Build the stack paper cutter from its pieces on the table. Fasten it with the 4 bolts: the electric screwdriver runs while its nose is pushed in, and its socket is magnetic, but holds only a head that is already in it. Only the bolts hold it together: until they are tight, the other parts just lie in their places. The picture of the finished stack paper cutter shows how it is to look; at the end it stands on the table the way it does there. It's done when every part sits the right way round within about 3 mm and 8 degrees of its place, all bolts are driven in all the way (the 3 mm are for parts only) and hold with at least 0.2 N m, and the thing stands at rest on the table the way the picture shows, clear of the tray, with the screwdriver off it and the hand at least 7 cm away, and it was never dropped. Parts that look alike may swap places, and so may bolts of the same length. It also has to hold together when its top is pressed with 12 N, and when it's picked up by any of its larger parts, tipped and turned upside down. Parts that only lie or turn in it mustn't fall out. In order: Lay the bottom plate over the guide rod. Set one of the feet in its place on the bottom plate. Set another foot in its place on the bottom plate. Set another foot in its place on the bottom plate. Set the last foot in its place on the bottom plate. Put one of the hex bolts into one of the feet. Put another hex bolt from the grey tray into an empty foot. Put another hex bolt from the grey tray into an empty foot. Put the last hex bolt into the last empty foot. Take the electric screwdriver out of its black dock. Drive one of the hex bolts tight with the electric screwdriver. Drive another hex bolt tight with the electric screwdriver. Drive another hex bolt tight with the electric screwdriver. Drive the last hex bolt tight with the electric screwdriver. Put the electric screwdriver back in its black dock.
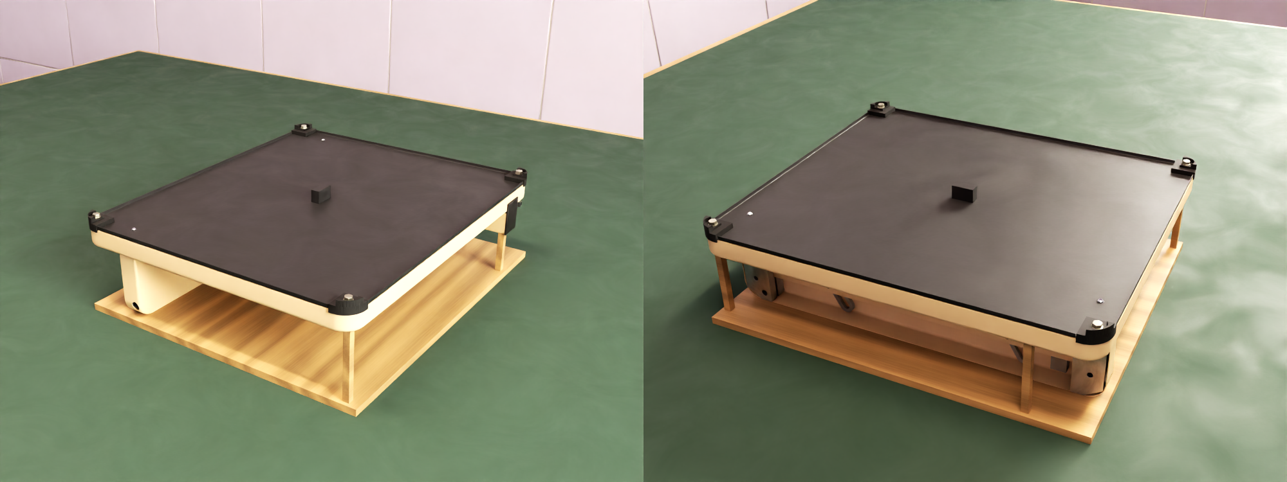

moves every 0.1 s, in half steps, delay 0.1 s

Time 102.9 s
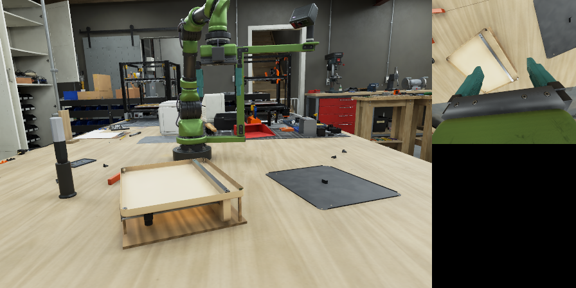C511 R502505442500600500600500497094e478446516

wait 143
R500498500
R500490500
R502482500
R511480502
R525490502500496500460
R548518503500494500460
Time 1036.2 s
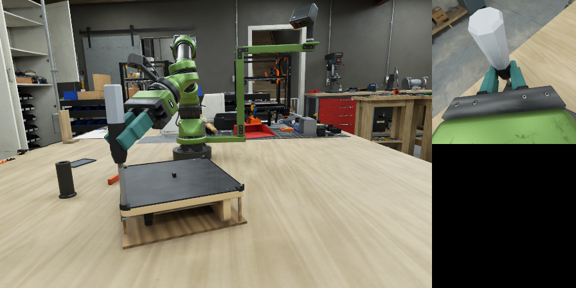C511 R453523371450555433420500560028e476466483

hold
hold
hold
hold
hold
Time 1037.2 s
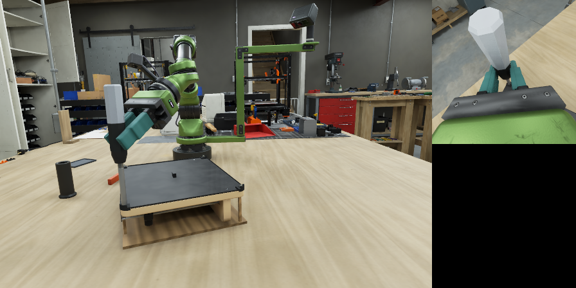C511 R453523371450555433420500560028e476466483

hold
hold
hold
hold
hold
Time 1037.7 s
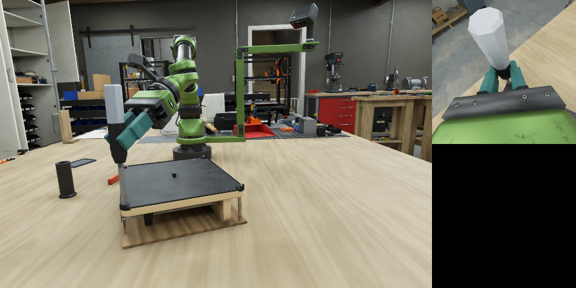C511 R453523371450555433420500560028e476466483

hold
hold
hold
hold
hold
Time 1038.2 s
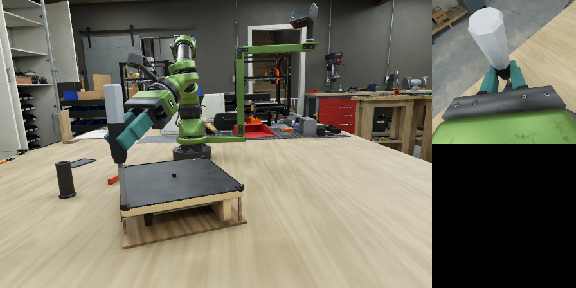C511 R453523371450555433420500560028e476466483

hold
hold
hold
hold
hold
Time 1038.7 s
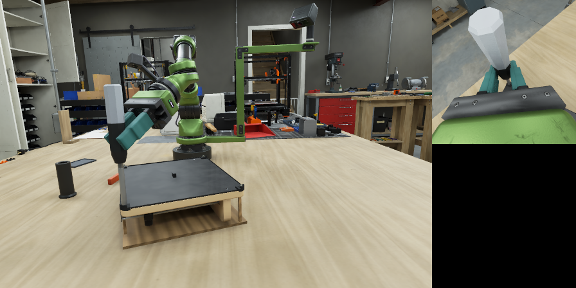C511 R453523371450555433420500560028e476466483

hold
hold
hold
hold
hold
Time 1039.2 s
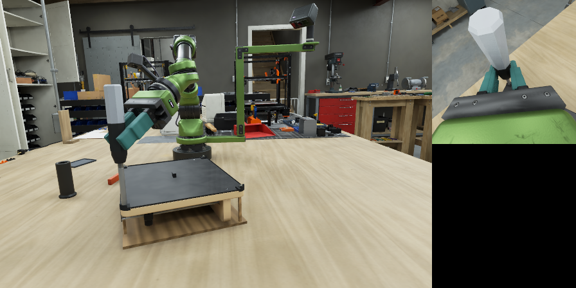C511 R453523371450555433420500560028e476466483

hold
hold
hold
hold
hold
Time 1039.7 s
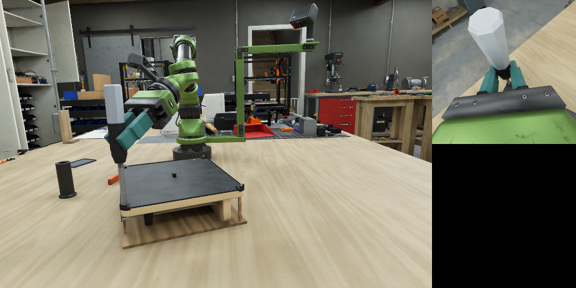C511 R453523371450555433420500560028e476466483

hold
hold
hold
hold
hold
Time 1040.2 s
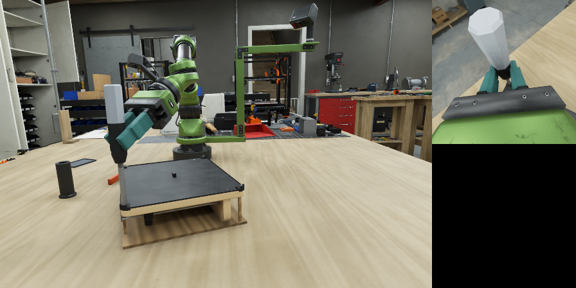C511 R453523371450555433420500560028e476466483

hold
hold
hold
hold
hold
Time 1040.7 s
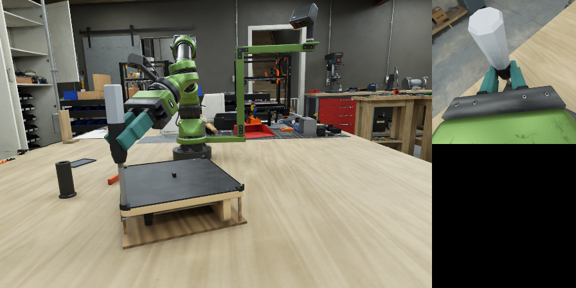C511 R453523371450555433420500560028e476466483

hold
hold
hold
hold
hold
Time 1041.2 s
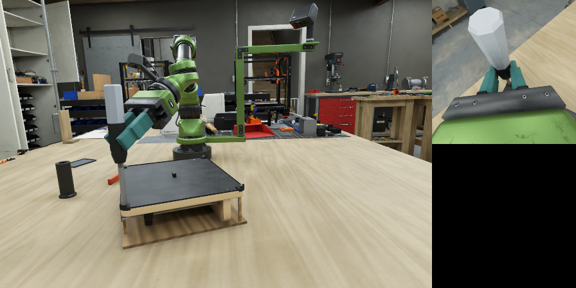C511 R453523371450555433420500560028e476466483

hold
hold
R499508504
R498504502
R498500502
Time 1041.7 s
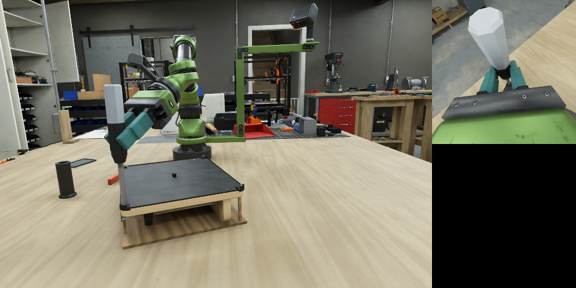C511 R453523371450555433420500560028e476466483

R500498500
R500496500
R500494500
R500492500
R500484500
